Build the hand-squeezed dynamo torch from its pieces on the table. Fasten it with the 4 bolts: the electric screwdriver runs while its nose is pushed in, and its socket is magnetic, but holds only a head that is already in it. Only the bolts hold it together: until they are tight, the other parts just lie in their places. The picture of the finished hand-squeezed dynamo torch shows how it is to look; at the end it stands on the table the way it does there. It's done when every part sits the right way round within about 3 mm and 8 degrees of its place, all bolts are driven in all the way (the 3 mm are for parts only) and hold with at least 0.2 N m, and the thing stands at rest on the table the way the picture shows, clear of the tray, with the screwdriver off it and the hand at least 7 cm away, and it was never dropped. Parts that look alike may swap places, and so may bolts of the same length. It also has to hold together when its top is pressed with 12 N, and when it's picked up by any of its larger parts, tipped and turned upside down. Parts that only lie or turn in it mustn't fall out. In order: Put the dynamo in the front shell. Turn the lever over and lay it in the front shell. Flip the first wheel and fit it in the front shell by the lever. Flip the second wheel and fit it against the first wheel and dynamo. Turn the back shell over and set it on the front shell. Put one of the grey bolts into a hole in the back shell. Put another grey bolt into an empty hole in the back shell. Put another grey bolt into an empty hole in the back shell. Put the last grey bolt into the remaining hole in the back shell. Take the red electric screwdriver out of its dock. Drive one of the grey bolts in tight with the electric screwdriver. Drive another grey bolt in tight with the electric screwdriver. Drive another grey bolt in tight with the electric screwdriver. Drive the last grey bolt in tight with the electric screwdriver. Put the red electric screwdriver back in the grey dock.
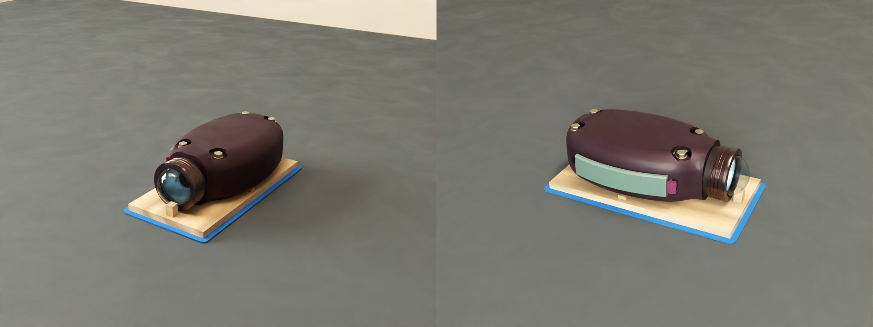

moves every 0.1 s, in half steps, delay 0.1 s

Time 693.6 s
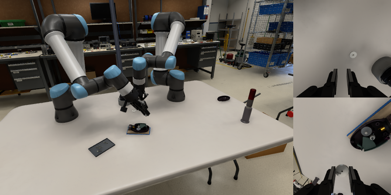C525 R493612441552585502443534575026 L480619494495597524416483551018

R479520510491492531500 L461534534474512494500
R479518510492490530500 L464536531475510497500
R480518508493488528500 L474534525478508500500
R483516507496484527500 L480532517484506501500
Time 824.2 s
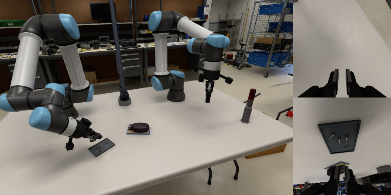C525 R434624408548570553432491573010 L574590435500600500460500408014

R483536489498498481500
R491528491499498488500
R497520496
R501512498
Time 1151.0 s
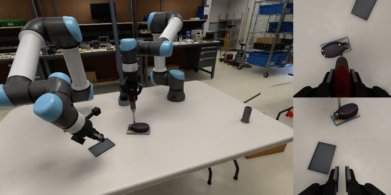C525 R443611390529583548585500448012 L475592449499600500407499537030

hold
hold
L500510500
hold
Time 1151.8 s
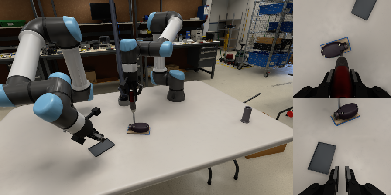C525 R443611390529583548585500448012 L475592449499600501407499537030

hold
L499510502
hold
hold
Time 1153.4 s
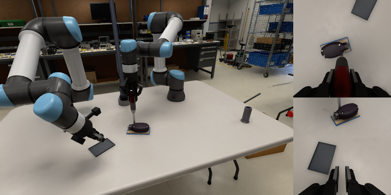C525 R443611390529583548585500448012 L475593449499600501407499537030

hold
L499512502
hold
hold
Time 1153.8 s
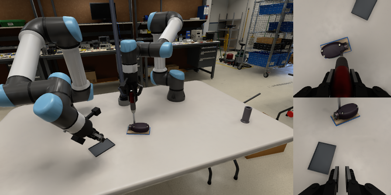C525 R443611390529583548585500448012 L475593449499600500407499536030

L500512500
hold
hold
hold
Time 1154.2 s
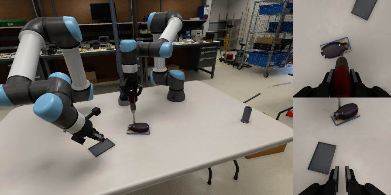C525 R443611390529583548585500448012 L475593449499600500407499537030

hold
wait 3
L500510500
L500504500
L500500500
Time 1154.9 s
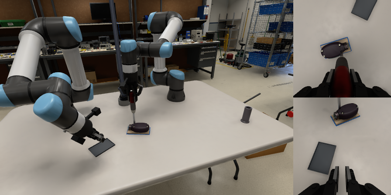C525 R443611390529583548585500448012 L475593449499600500407499537030

L499498502499498502500
L499500502499496502500
L499500502499494502500
L500500500500494500500
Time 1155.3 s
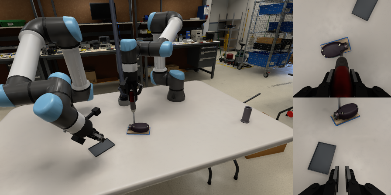C525 R443611390529583548585500448012 L475592449499600500406499535030

L500498500500496500500
hold
L500496500
L500494500
L500492500
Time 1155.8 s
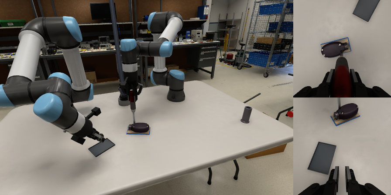C525 R443611390529583548585500448012 L475592449499600500406499533030

L500492500
hold
hold
hold
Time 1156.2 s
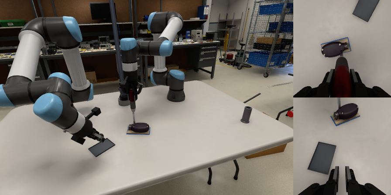C525 R443611390529583548585500448012 L475591449499600500406499533030

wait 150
L500496500
L501492498
L500490491
L498492481500504500500
L496494471500506500500
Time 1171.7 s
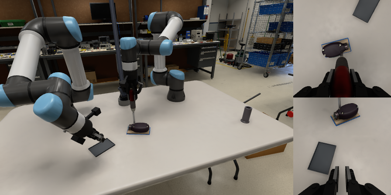C525 R443611390529583548585500448012 L475590447499600500406499534030

L497498470500506500500
L498500477
L498502486499502502500
L499500493499502502500
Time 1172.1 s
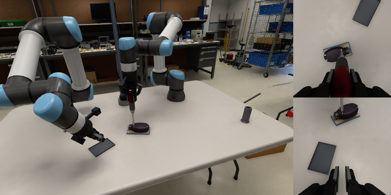C525 R443611390529583548585500448012 L475590442499600500407499537030

hold
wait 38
L500500500
L503502499
L503504499
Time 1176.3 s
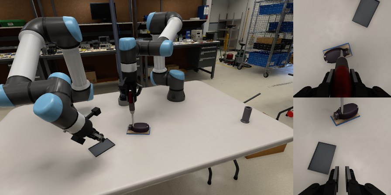C525 R443611390529583548585500448012 L475591441499600500407499537030

L501504498
L500502500
hold
hold
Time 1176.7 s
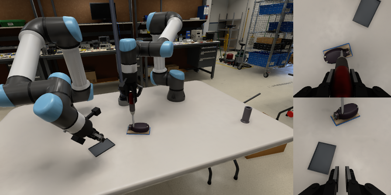C525 R443611390529583548585500448012 L475591441499600500407499537030

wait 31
L500500500
L500504500
L500506500
L500506500
L500508500
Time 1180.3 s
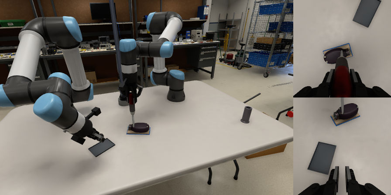C525 R443611390529583548585500448012 L475592441499600500407499537030

L500510500
L500512500
L500514500
hold
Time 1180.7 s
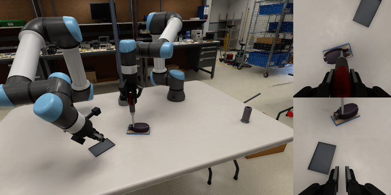C525 R443611390529583548585500448012 L475593441499600500407499537030

hold
hold
hold
hold
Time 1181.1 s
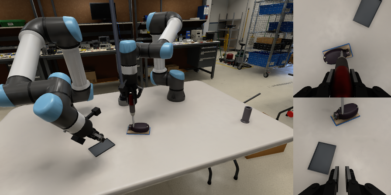C525 R443611390529583548585500448012 L475593441499600500407499537030

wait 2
L500506500
L500504500
L500502500500498500500
L502500501500496500500
L501500503500496500500
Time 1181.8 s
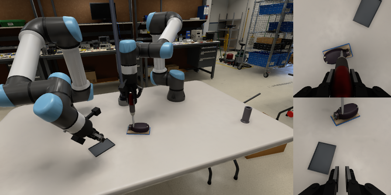C525 R443611390529583548585500448012 L475593441499600500407499536030

L499500502500496500500
L500500500500496500500
L500498500500496500500
L500496500
